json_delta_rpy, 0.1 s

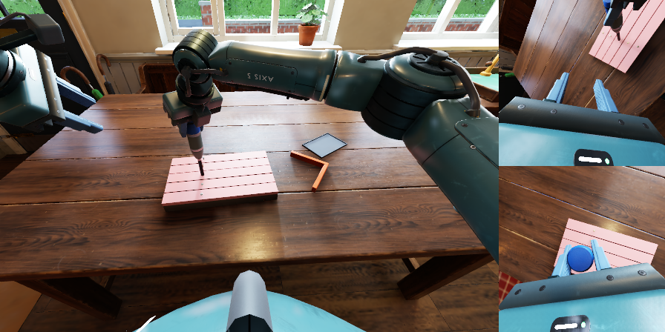R 543 145 190, 39 31 -87, 61 -80 -1, 34. L 451 298 278, 63 -11 -76, -74 -38 -56, 48. Base. Head 0 42. Camera 112 0 452, 74 0 -67, 0 -100 0

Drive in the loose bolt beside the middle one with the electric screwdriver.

{"right": {"grip": 0.19}}
